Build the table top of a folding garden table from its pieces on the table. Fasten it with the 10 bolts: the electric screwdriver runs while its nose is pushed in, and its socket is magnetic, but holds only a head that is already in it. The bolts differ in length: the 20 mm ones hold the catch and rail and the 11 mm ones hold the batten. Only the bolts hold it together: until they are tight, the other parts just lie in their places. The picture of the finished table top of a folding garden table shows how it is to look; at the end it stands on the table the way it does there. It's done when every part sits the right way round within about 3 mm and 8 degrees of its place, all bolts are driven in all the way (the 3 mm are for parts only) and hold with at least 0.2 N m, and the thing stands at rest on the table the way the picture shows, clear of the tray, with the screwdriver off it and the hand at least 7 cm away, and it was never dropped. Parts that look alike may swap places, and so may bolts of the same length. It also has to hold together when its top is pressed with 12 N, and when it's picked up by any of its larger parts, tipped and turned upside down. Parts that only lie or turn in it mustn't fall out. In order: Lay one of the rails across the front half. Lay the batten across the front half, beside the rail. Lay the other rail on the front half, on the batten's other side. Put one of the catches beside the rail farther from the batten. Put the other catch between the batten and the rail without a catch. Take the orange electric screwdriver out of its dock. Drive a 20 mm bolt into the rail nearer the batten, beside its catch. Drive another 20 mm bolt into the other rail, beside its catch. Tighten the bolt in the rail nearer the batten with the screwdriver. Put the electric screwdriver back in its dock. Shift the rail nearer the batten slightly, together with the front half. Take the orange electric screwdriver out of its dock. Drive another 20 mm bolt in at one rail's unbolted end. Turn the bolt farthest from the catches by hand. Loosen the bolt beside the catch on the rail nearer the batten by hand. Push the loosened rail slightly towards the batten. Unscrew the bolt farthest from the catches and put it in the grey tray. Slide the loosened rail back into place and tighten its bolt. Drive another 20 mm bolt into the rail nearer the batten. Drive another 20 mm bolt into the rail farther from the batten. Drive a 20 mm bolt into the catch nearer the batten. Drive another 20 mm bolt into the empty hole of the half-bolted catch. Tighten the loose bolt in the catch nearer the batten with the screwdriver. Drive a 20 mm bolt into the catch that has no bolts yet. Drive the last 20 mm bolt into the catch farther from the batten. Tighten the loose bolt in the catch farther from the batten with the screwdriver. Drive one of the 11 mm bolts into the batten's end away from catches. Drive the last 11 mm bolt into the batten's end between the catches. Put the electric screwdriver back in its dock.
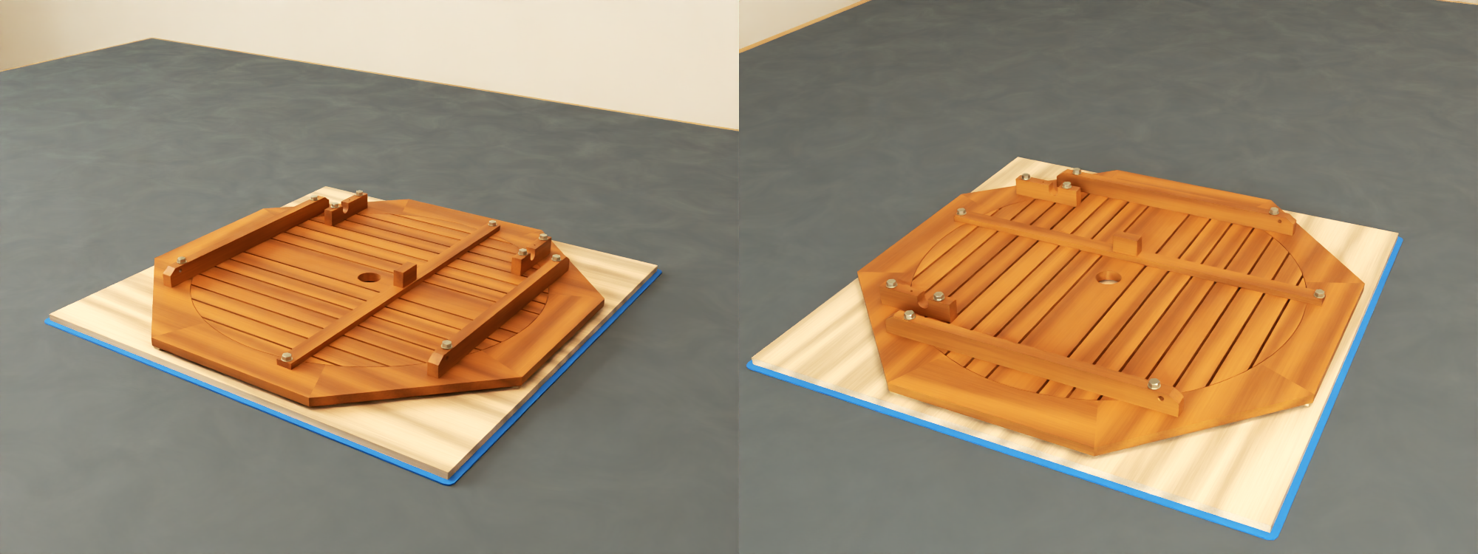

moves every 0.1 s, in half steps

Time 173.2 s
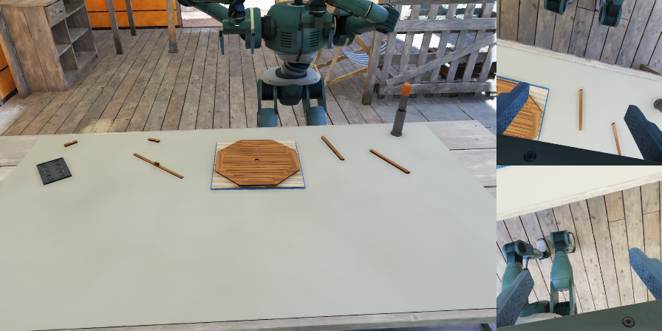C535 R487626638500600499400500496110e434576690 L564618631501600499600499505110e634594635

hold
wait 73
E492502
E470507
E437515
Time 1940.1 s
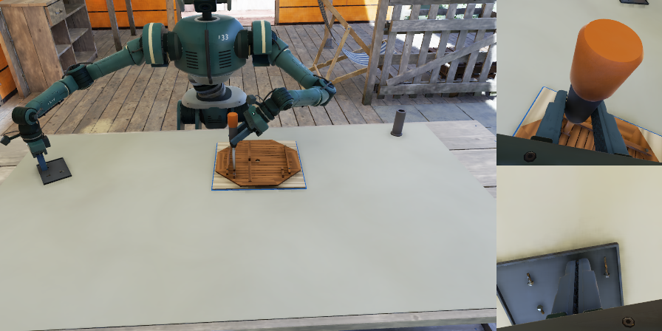C535 R307702543499600499441500580002e331639614 L484664529422561483478499598029e571652597

hold
L500510500
L500510500
L500512500
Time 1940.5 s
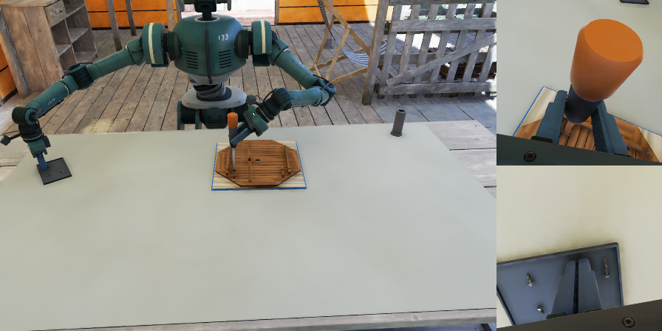C535 R307702543499600499441500580002e331639614 L484665529422561483478499598029e571652597

hold
hold
hold
L498512498
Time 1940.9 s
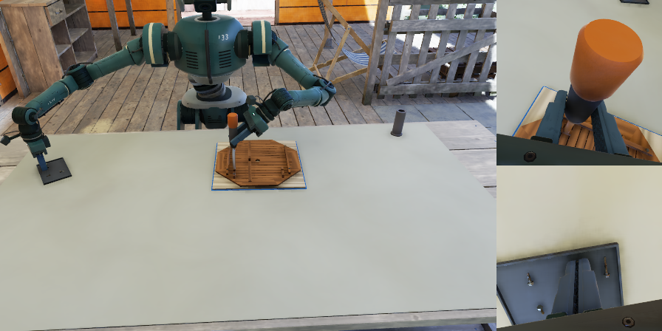C535 R307702543499600499441500580002e331639614 L484665529422561483478499598029e571652597

hold
hold
L500510500
hold
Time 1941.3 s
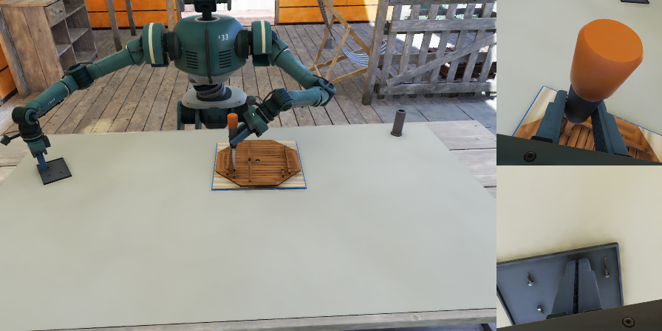C535 R307702543499600499441500580002e331639614 L484665529423561484478499598029e571652597

L500512500
hold
hold
hold
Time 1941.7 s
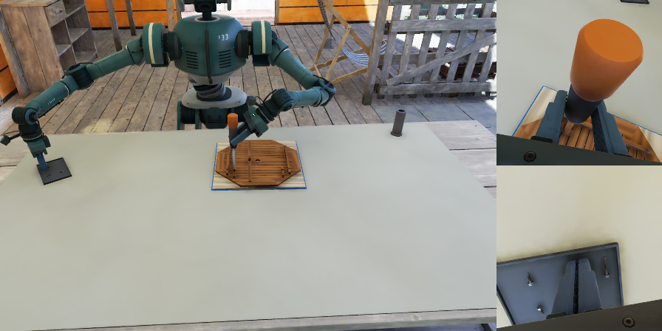C535 R307702543499600499441500580002e331639614 L484665529422561483478499598029e571652597

hold
hold
L498512500
hold
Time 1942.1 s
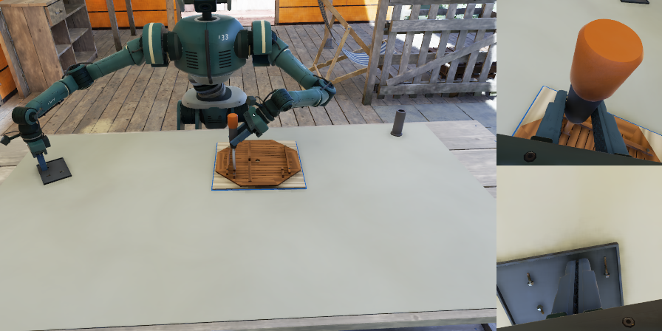C535 R307702543499600499441500580002e331639614 L484666529422561483478499598029e571652597

hold
L500512500
hold
hold
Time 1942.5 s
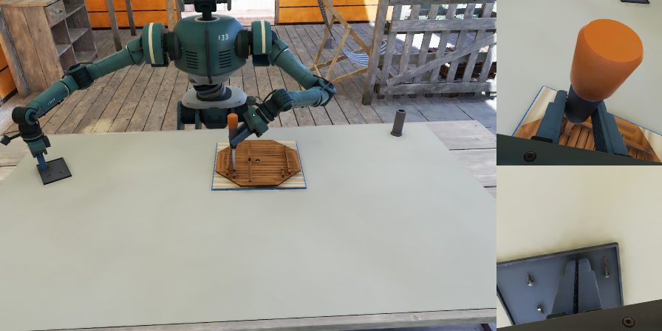C535 R307702543499600499441500580002e331639614 L484666529422561483478499598029e571652597

hold
hold
hold
hold
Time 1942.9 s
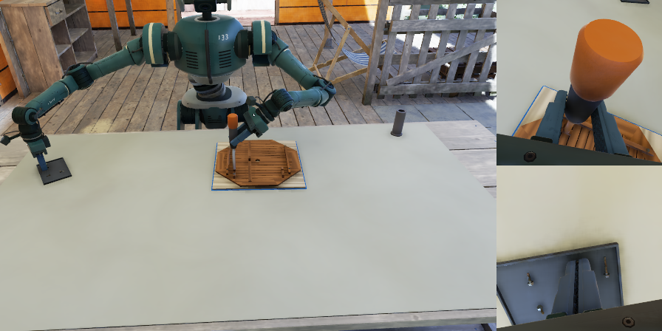C535 R307702543499600499441500580002e331639614 L484666529422561483478499598029e571652597

hold
hold
hold
hold
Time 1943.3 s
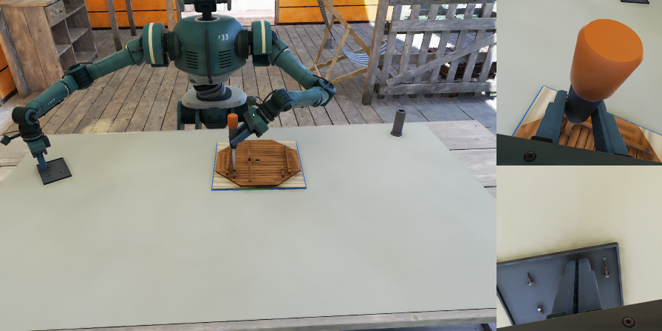C535 R307702543499600499441500580002e331639614 L484666529422561483478499598029e571652597

hold
hold
hold
hold
